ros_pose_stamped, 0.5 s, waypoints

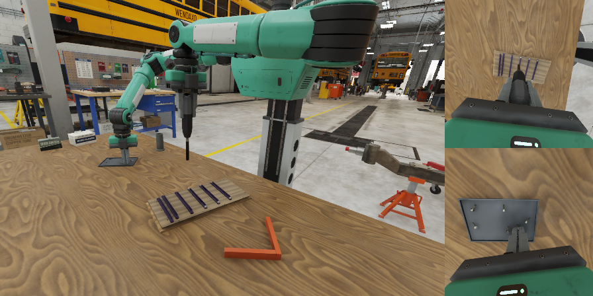R 504 -473 775, 0 1 -100, -86 52 0, 2. L 484 -62 1051, 1 0 -100, -96 28 -1, 30. Base. Camera 887 406 1155, -74 -59 -33, -64 77 4
right_pose: {position: {x: 0.5038, y: -0.4733, z: 0.7750}, orientation: {x: -0.491, y: 0.871, z: 0.002, w: 0.002}}
right_gripper: {position: 0.0017}
left_pose: {position: {x: 0.4841, y: -0.0625, z: 1.0509}, orientation: {x: -0.599, y: 0.801, z: -0.003, w: 0.002}}
left_gripper: {position: 0.0299}
base: {forward: 0.0000, left: 0.0000, turn_left: 0.000}

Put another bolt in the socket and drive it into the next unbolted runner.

right_pose: {position: {x: 0.5026, y: -0.4557, z: 0.8183}, orientation: {x: -0.571, y: 0.820, z: 0.033, w: -0.004}}
right_gripper: {position: 0.0000}
left_pose: {position: {x: 0.4842, y: -0.0626, z: 1.0518}, orientation: {x: -0.599, y: 0.801, z: -0.003, w: 0.002}}
left_gripper: {position: 0.0198}
base: {forward: 0.0000, left: 0.0001, turn_left: 0.000}
